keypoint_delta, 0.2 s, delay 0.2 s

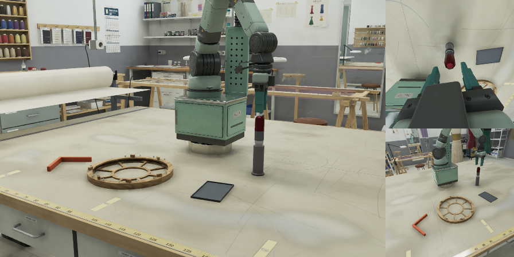R 239 220 1336, 0 100 0, -34 0 -94, 54. Camera 465, 0 22 98, 100 0 0

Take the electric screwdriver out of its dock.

R500509500499500500499500500
